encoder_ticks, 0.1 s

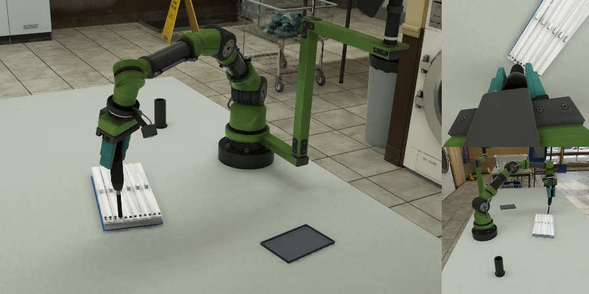R joints -39 47 -20 52 -35 102 53, 500 214 947, 9 -28 -95, -86 -50 7, 36. Camera 950 1445 1538, -47 -79 -40, -87 50 3
1607,2585,1825,2638,1652,3212,2646,36

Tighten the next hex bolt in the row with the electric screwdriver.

1597,2555,1826,2690,1665,3161,2680,0
